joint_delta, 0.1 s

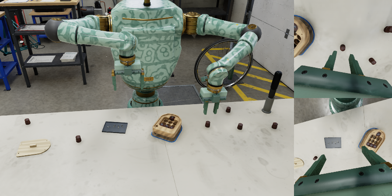R joints 113 36 -102 122 -112 97 -125, 398 -119 220, 0 0 -100, 0 100 0, 110. L joints 101 53 -113 110 107 -82 81, 454 262 94, 0 0 -100, 0 100 0, 38. Torso joints 292. Camera 1355 -145 756, -84 10 -53, 11 99 0

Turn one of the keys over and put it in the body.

L494499500500492506500500
